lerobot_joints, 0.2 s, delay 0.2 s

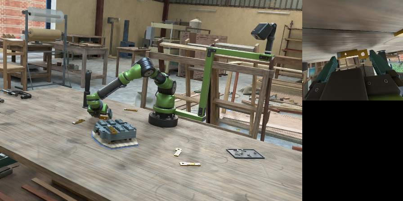R joints -11 62 -50 101 -22 76 -79, 230 -266 27, -73 -35 -59, 43 -90 0, 94. Camera 1481 820 532, -83 -51 -23, -54 83 10
{"j1.pos": -10.5, "j2.pos": 62.1, "j3.pos": -50.2, "j4.pos": 100.7, "j5.pos": -22.3, "j6.pos": 76.3, "j7.pos": -79.1, "grip.pos": 100}

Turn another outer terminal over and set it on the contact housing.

{"j1.pos": -11.4, "j2.pos": 70.1, "j3.pos": -50.0, "j4.pos": 95.2, "j5.pos": -28.0, "j6.pos": 85.0, "j7.pos": -79.4, "grip.pos": 100}
